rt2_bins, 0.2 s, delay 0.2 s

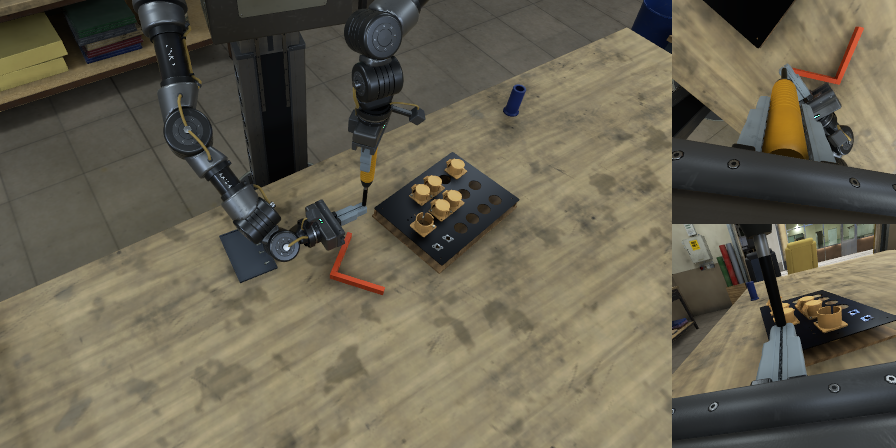R 553 61 102, -18 98 3, 98 18 1, 1. L 551 68 266, 0 0 -100, 79 -62 0, 30. Base. Camera 1242 -256 1047, -56 21 -80, 31 95 3

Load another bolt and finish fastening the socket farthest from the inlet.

0 128 128 128 128 128 128 218 128 128 128 128 128 128 255 128 128 128
